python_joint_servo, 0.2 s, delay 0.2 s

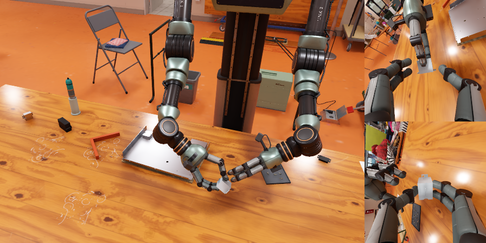R joints 26 -3 37 62 -61 49, 561 -17 148, 22 81 -54, 28 -59 -76, 23, tips 0 -20 145, 12 20 146, -12 20 146. L joints 17 -2 55 62 -66 -50, 544 29 175, 24 -82 -52, -81 13 -58, 54, tips 0 36 146, 12 -35 146, -12 -35 147. Torso joints 932. Base. Camera 1226 -3 827, -80 -17 -57, -21 98 2
right.servo_j([0.456, -0.055, 0.645, 1.084, -1.069, 0.861])
right.gripper.move(0.023)
right.move_thumb(0.000, -0.020, 0.145)
right.move_index(0.012, 0.020, 0.146)
right.move_middle(-0.012, 0.020, 0.146)
left.servo_j([0.296, -0.029, 0.964, 1.074, -1.154, -0.871])
left.gripper.move(0.054)
left.move_thumb(0.000, 0.036, 0.146)
left.move_index(0.012, -0.035, 0.146)
left.move_middle(-0.012, -0.035, 0.147)
torso.move(0.932)
base.move(0.000, 0.000, 0.000)

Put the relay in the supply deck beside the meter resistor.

right.servo_j([0.460, -0.054, 0.637, 1.087, -1.068, 0.858])
right.gripper.move(0.008)
right.move_thumb(0.000, -0.004, 0.139)
right.move_index(0.012, 0.008, 0.142)
right.move_middle(-0.012, 0.007, 0.141)
left.servo_j([0.299, -0.030, 0.957, 1.075, -1.152, -0.873])
left.gripper.move(0.055)
left.move_thumb(0.000, 0.037, 0.146)
left.move_index(0.012, -0.035, 0.147)
base.move(-0.017, -0.002, 0.197)
